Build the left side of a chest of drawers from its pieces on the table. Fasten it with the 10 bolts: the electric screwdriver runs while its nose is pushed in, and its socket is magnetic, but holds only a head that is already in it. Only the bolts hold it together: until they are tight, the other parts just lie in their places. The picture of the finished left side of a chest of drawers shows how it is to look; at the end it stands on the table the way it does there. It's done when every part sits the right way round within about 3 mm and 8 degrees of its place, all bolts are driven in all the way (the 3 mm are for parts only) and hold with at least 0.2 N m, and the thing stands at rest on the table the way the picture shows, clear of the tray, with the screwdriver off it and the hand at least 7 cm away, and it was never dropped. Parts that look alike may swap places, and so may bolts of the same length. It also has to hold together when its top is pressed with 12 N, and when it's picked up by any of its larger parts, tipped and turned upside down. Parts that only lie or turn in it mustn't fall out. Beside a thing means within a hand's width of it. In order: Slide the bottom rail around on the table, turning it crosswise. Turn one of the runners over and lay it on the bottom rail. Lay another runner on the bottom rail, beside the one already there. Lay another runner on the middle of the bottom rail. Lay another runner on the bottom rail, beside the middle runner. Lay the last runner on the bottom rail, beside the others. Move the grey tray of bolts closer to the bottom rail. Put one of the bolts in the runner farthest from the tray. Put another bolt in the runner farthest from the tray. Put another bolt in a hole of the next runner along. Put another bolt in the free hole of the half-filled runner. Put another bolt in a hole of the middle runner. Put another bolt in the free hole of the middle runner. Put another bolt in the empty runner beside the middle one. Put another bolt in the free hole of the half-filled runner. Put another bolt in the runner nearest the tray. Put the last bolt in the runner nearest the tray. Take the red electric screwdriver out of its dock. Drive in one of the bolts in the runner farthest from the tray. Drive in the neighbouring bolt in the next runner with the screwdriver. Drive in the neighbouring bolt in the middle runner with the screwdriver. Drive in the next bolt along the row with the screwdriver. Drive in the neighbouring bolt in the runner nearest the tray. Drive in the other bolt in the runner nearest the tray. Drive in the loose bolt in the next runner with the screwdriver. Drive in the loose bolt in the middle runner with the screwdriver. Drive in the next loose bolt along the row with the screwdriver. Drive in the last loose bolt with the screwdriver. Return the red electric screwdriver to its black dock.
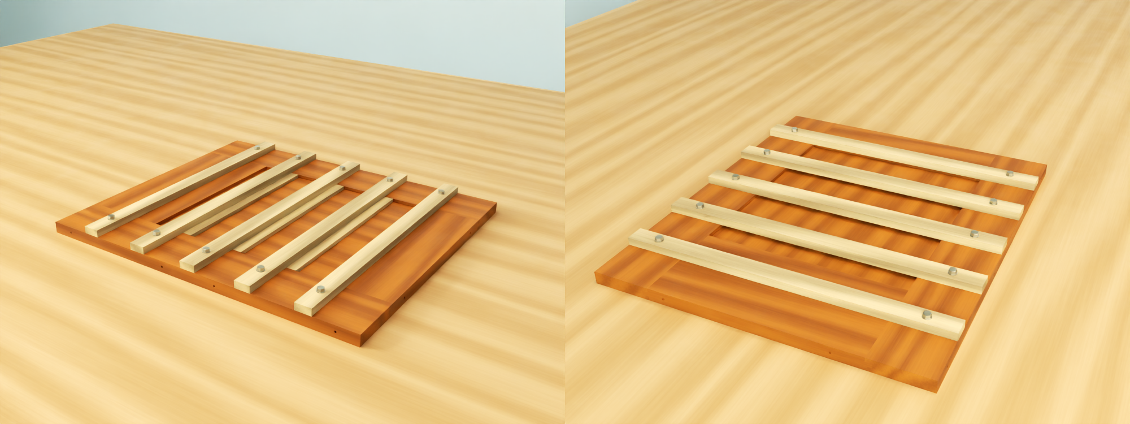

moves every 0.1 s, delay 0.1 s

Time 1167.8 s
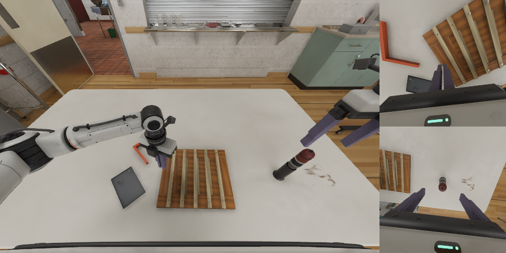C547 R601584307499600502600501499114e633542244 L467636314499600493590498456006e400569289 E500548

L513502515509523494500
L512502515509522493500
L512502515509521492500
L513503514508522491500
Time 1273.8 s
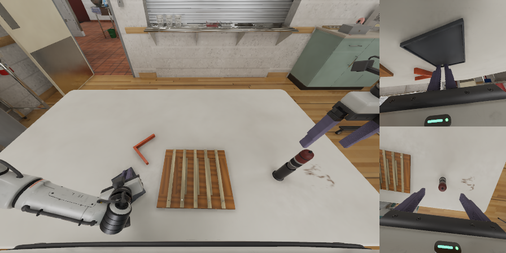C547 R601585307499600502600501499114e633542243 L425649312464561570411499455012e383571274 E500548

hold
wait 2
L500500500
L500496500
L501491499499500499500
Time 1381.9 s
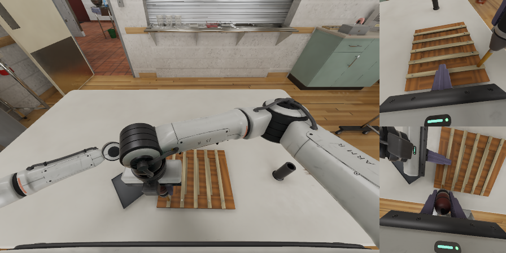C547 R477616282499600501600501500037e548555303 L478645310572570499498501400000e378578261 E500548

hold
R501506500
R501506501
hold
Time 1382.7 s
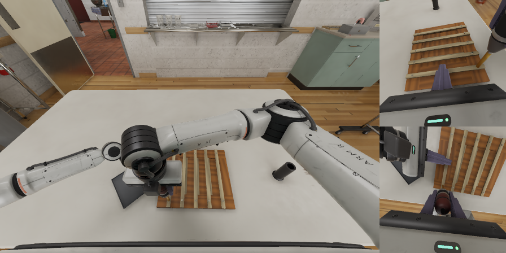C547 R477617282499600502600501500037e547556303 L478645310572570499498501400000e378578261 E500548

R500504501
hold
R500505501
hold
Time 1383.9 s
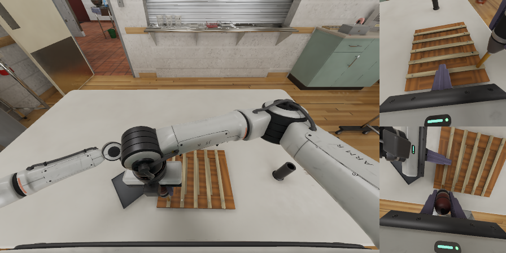C547 R477617282499600502600501500037e548556303 L478645310572570499498501400000e378578261 E500548

hold
R500505501
hold
hold
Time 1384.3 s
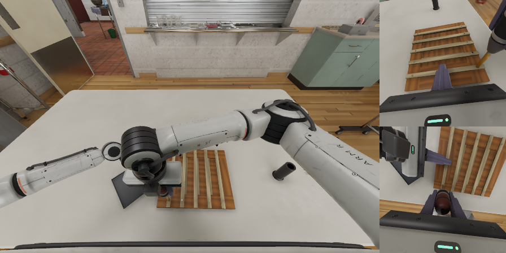C547 R477617282499600502600501500037e548556303 L478645310572570499498501400000e378578261 E500548

R501505500
hold
hold
R500506501
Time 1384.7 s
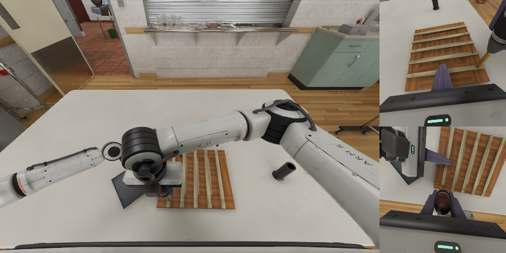C547 R477618282499600502600501500037e548556303 L478645310572570499498501400000e378578261 E500548

hold
hold
hold
hold
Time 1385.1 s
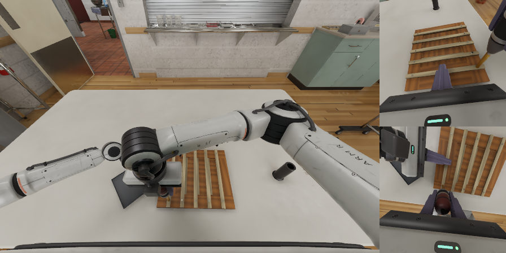C547 R477618282499600502600501500037e548556303 L478645310572570499498501400000e378578261 E500548

R501506501
hold
hold
hold
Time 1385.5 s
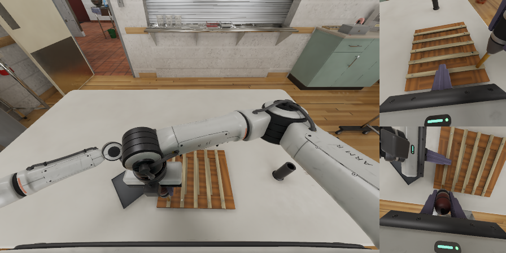C547 R477618282499600502600501500037e548556303 L478645310572570499498501400000e378578261 E500548

R500506501
hold
hold
hold
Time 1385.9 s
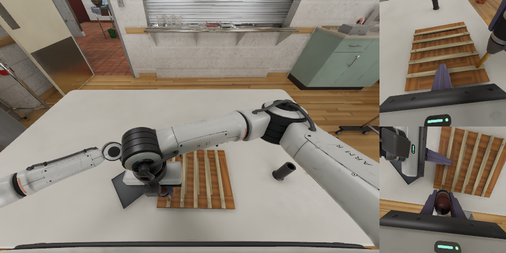C547 R477618282499600502600501500037e548556303 L478645310572570499498501400000e378578261 E500548

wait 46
R500505501
R500503501
R500499500
R500494500
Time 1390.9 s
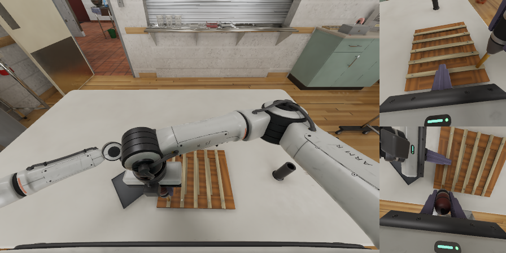C547 R477618282499600502600501500037e548556303 L478645310572570499498501400000e378578261 E500548

R501490500
R503485501
R511487500
R520493500
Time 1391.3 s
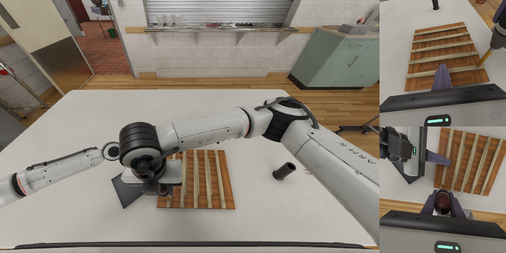C547 R478613282499600502600501500037e550554304 L478645310572570499498501400000e378578261 E500548

R526497499
R527500499
R520504499
R511507500
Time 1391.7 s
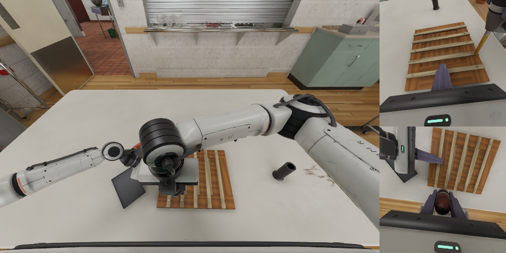C547 R488612281498600502600502499037e558553304 L478645310572570499498501400000e378578261 E500548

R504506500
R501504501
R499504501
R499504501
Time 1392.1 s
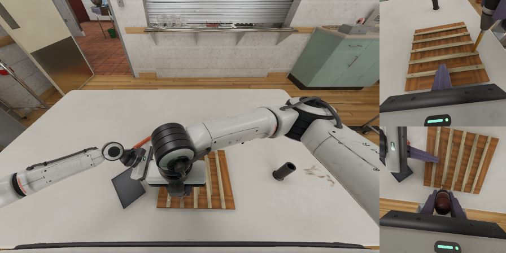C547 R491615281499600502600501500037e561555304 L478645310572570499498501400000e378578261 E500548

R500504500
R500505500
R500506500
R500507500
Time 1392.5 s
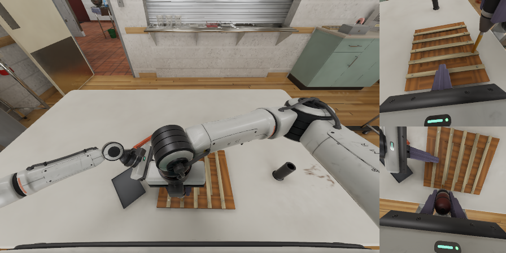C547 R490616281499600502600501500037e560555304 L478645310572570499498501400000e378578261 E500548

R500506500
hold
hold
R500505500
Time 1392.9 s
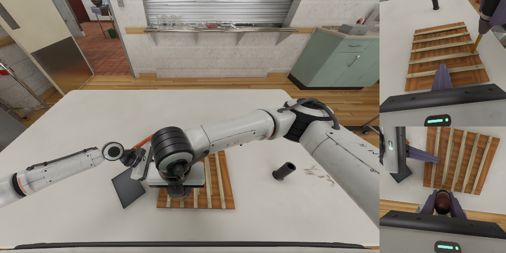C547 R490617281499600502600501500037e560556304 L478645310572570499498501400000e378578261 E500548

hold
hold
hold
R500505500
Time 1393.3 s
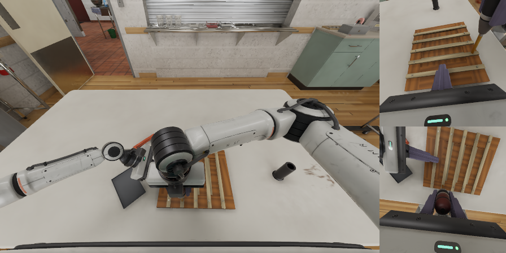C547 R490617281499600502600501500037e560556304 L478645310572570499498501400000e378578261 E500548

hold
hold
R500505500
hold
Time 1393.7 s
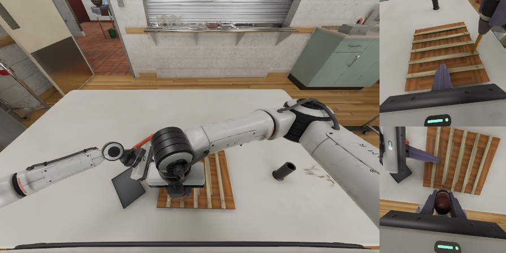C547 R490617281499600502600501500037e560556304 L478645310572570499498501400000e378578261 E500548

hold
R500505500
hold
hold
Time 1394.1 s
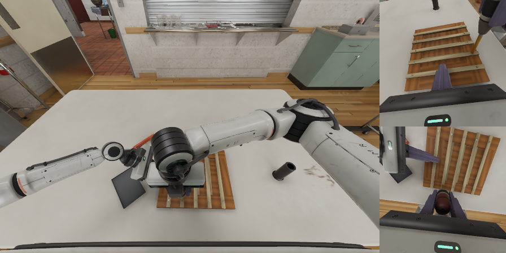C547 R490617281499600502600501500037e560556304 L478645310572570499498501400000e378578261 E500548

R500505500
hold
R500505500
hold
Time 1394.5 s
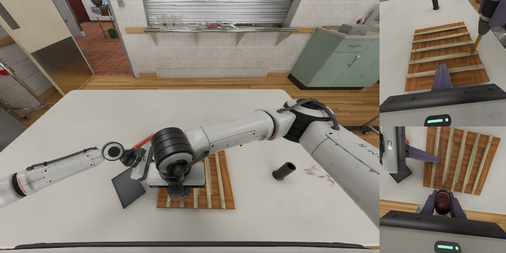C547 R490617281499600502600501500037e560556304 L478645310572570499498501400000e378578261 E500548

hold
R500505500
hold
R500505500
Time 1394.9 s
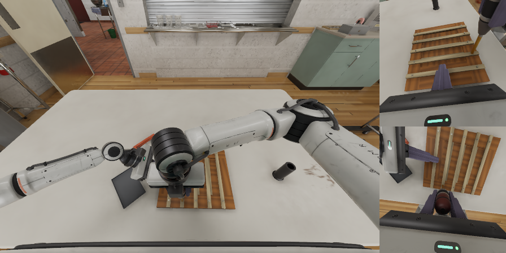C547 R490617281499600502600501500037e561556304 L478645310572570499498501400000e378578261 E500548

hold
R500505500
hold
R500505500
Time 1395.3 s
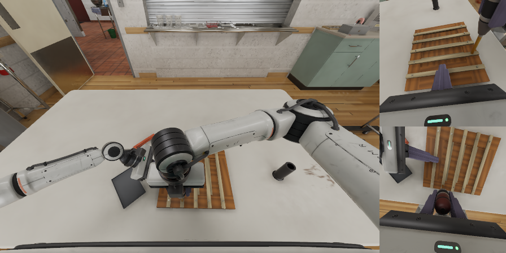C547 R490617281499600502600501500037e561556304 L478645310572570499498501400000e378578261 E500548

hold
R500506500
hold
hold
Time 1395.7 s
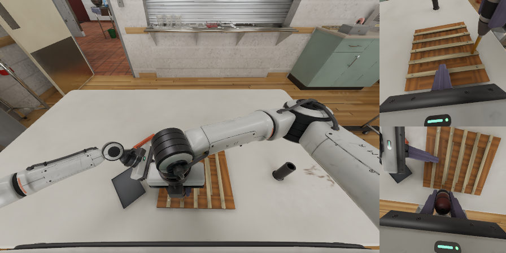C547 R490618281499600502600501500037e561556304 L478645310572570499498501400000e378578261 E500548

hold
hold
hold
R500506500
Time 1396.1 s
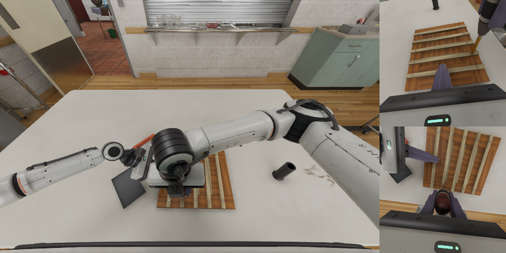C547 R490618281499600502600501500037e561556304 L478645310572570499498501400000e378578261 E500548

hold
hold
hold
R500506500
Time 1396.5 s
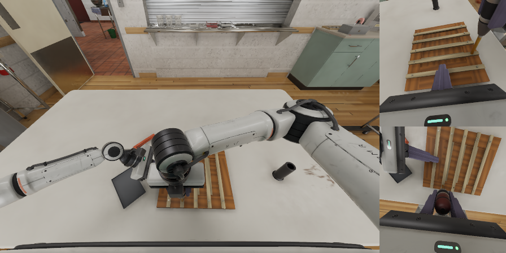C547 R490618281499600502600501500037e561556304 L478645310572570499498501400000e378578261 E500548

hold
hold
hold
hold
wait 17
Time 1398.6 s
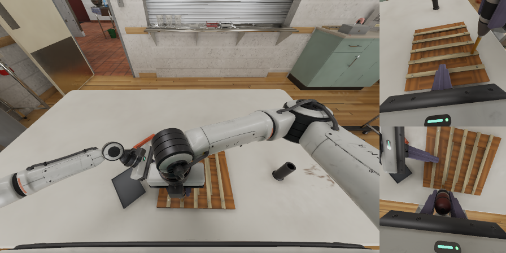C547 R490618281499600502600501500037e561556304 L478645310572570499498501400000e378578261 E500548

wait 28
R500504500
R500501500
R500496500
R501492500
R503488500
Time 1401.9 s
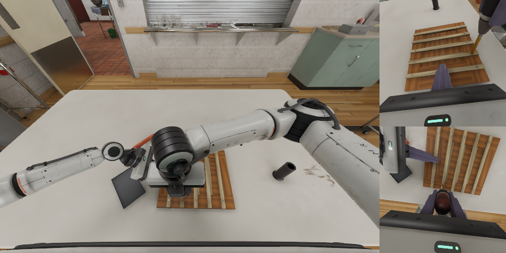C547 R490617281499600502600501500037e561556303 L478645310572570499498501400000e378578261 E500548

R507484500
R516489500
R525496500
R528500500
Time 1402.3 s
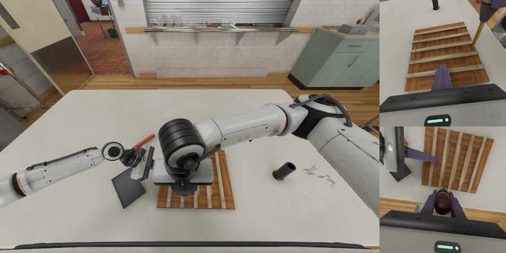C547 R497612281499600502600501499037e568553303 L478645310572570499498501400000e378578261 E500548

R524503500
R514505500
R506506500
R502505501
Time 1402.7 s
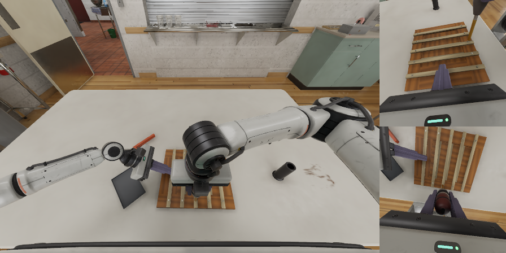C547 R504613281499600502600501499037e575554302 L478645310572570499498501400000e377578261 E500548

R500505501
R499504501
R500504500
R500504500
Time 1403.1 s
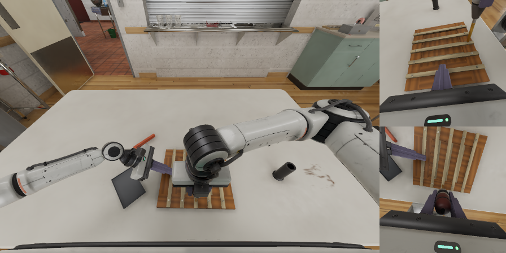C547 R504616281499600502600501500037e575555302 L478645310572570499498501400000e378578261 E500548

R500505500
R500505501
R501505501
R501505500
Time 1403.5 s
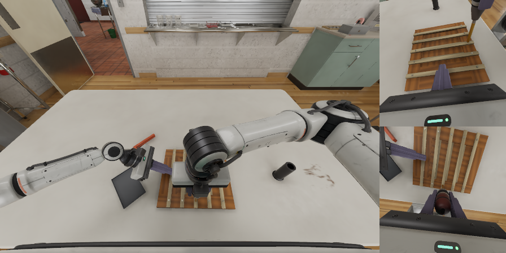C547 R504616281499600502600501500037e575555302 L478645310572570499498501400000e378578261 E500548

R501505500
hold
R500505501
hold
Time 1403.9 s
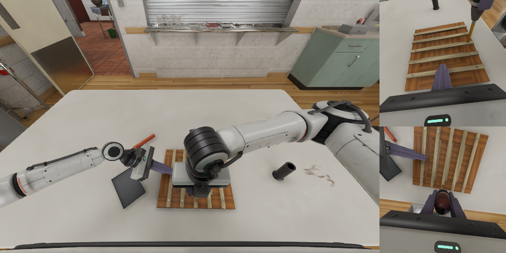C547 R504617281499600502600501500037e575556301 L478645310572570499498501400000e378578261 E500548

hold
R501505500
hold
hold
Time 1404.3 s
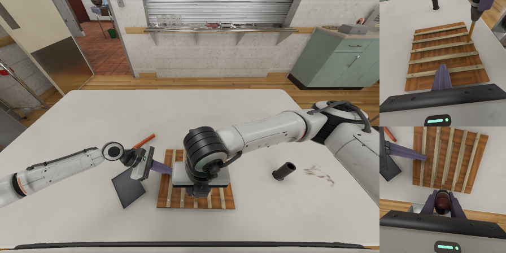C547 R504617281499600502600501500037e575556302 L478645310572570499498501400000e378578261 E500548

hold
R500505500
hold
hold
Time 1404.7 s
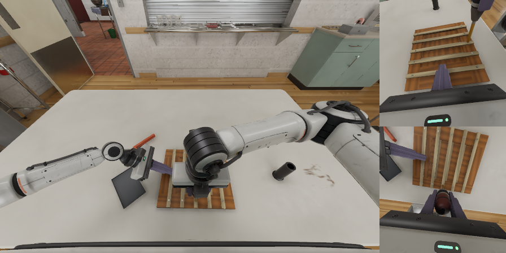C547 R504617281499600502600501500037e575556302 L478645310572570499498501400000e378578261 E500548

R501505501
hold
R501506501
hold
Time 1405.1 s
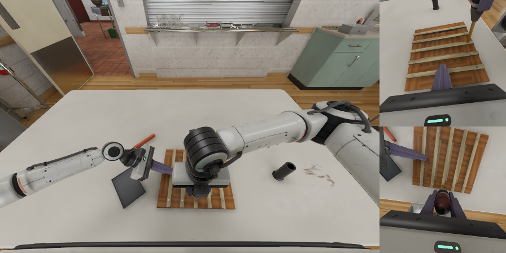C547 R504617281499600502600501500037e576556301 L478645310572570499498501400000e378578261 E500548

hold
hold
hold
hold
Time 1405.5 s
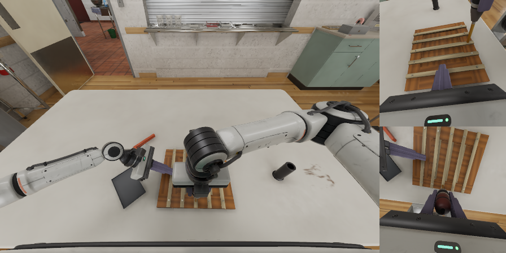C547 R504617281499600502600501500037e576556301 L478645310572570499498501400000e378578261 E500548

R501506500
hold
hold
hold
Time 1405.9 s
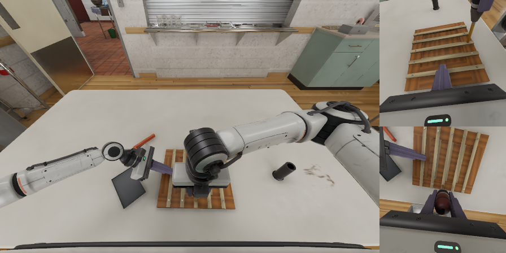C547 R504617281499600502600501500037e576556301 L478645310572570499498501400000e378578261 E500548

hold
R501506500
hold
hold
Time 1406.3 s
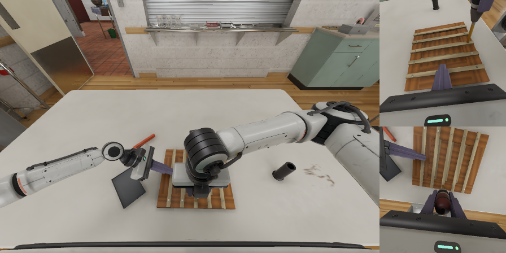C547 R504618281499600502600501500037e576556301 L478645310572570499498501400000e378578261 E500548

R501507501
hold
hold
hold
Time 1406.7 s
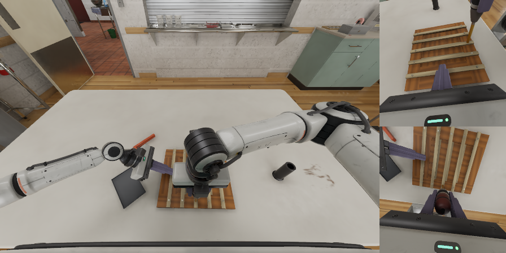C547 R504618281499600502600501500037e576556301 L478645310572570499498501400000e378578261 E500548

hold
hold
hold
hold
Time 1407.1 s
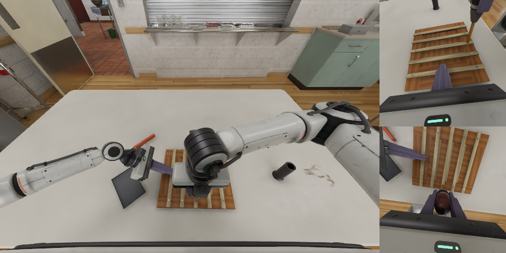C547 R504618281499600502600501500037e576556301 L478645310572570499498501400000e378578261 E500548

R500506500
hold
R501506500
hold
